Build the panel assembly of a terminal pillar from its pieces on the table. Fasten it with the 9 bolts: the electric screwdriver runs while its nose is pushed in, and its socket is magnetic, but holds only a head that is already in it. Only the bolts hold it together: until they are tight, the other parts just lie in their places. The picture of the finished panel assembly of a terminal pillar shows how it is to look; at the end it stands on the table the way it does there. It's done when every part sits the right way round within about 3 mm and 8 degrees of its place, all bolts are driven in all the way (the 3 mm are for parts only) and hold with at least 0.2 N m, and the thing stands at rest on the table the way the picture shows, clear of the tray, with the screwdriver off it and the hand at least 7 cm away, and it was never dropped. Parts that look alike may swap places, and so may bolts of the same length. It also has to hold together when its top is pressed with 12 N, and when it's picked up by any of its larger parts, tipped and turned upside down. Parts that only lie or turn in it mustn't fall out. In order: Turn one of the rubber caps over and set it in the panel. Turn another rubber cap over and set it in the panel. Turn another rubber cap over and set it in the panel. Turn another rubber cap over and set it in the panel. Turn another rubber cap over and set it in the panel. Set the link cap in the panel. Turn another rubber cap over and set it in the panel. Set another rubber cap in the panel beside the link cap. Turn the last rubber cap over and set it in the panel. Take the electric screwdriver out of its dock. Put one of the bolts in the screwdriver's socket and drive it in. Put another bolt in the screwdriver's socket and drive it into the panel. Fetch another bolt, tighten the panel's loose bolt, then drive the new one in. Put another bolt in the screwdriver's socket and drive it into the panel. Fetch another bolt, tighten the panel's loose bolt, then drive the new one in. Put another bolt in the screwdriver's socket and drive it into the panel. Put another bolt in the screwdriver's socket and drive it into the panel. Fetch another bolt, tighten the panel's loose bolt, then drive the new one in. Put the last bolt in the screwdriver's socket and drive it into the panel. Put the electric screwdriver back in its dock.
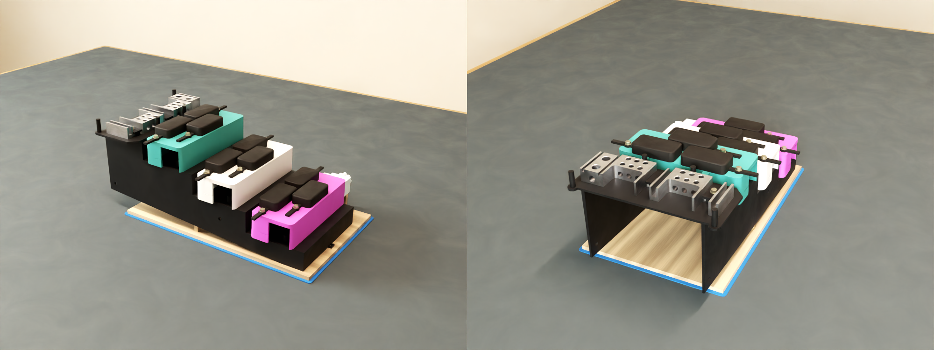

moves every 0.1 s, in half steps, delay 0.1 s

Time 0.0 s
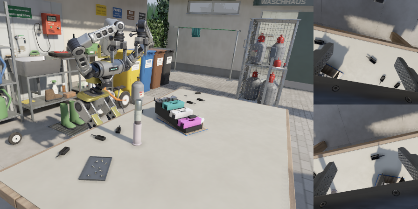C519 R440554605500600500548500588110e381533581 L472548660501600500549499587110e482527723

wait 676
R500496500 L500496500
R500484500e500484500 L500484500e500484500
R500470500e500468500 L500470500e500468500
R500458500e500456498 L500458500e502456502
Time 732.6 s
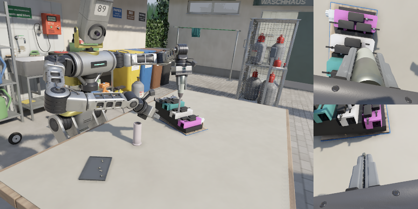C519 R509606506558557559571501429001e415568438 L540578545509598485415500448034e512546618

L498484502
L498476500500500500500
L496474499
L492478489497500505500
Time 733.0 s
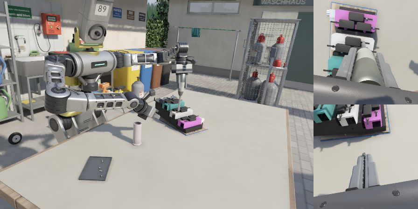C519 R509606506558557559571501429001e415568438 L540575545509598485415500448034e512544617

R500502500 L484478479492500510500
L473476466484500515500
L465476452479500520500
L459478440476500525500
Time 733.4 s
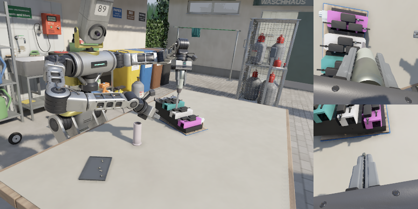C519 R509607506558557559571501429001e415568438 L537570540502598478415490448034e512543615

L453482431474500527500
L456488435476502525500
L466494447479502520500
L477498464486500513500
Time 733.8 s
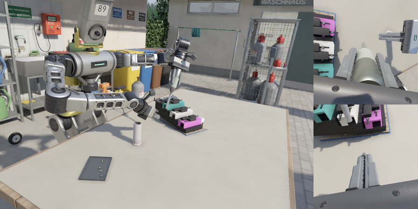C519 R509607506558557559571501429001e415568438 L527567526484591461419465453034e513546610

L486502478491500508500
L492502489
hold
hold
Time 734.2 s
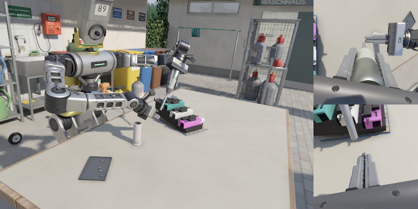C519 R509607506558557559571501429001e415568438 L524567520478586454422456456034e514549608

hold
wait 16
L499502494
L496506489
L493512485
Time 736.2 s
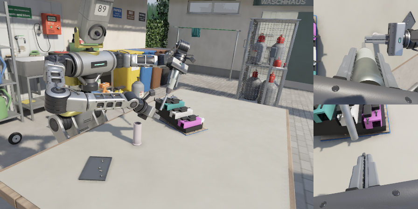C519 R509607506558557559571501429001e415568438 L523568520478586454422456456034e514549608

L493514483
L493514485
L496512489
R500498500 L499508494
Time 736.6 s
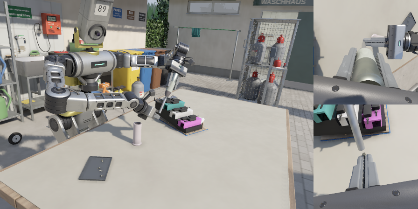C519 R509607506558557559571501429001e415568438 L522571517478586455422456456034e514550605

L499504496
L498506498
L495510497
L493512497
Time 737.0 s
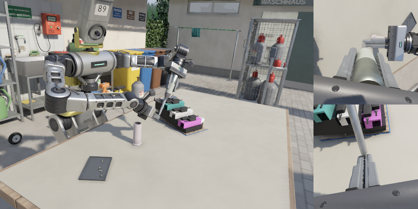C519 R509607506557557559571501429001e415568438 L522572516478586455422456456034e514551605

L493514497
L495512497
L497510496
hold
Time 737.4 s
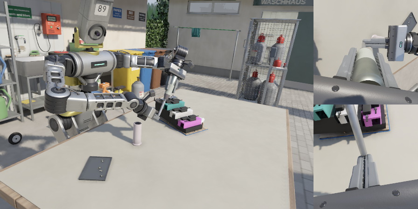C519 R508608505557558558571502429001e415568438 L521574515478586454422456456034e514551605

L496506499
L496504499
L495504497
L495504495
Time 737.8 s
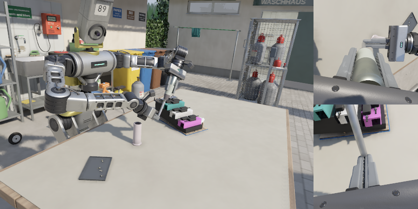C519 R508608505557558558571501429001e415568438 L521574515478586454422456455034e514552605

L497502494
L500496498
L503488504
L503488504
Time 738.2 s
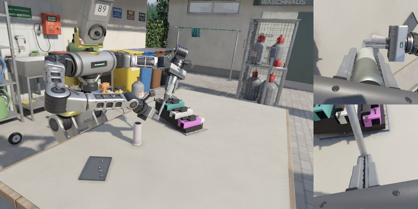C519 R508607505557558558570501429001e415568438 L521574515478587455422457455034e514551604

L500494502
hold
hold
hold
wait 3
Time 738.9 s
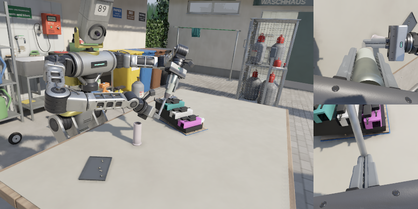C519 R509606506558557559571501429001e415568438 L522573515478587455422457456034e514551605

hold
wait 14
R500502502500500500514
R500502502500500500512
hold
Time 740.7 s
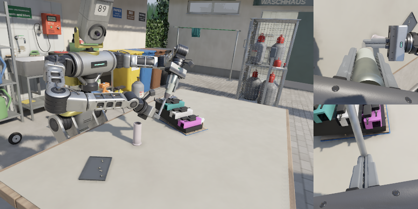C519 R509607506558557559571501429013e415568438 L522573515478586455422457456034e514551605

hold
R498498498 L500496502
R493494495 L503488506
R490488492 L508480509
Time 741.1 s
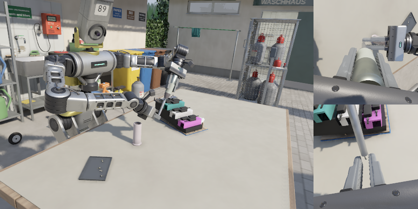C519 R508606506558557559571501429012e415568438 L522572516478586455422456456034e514551605

R488488488494498499500 L510482512
R485490482488494500500 L511488516502500498500
R476490470480488500500 L522490531505498495500
R466484457471484499500 L535490548508498490500
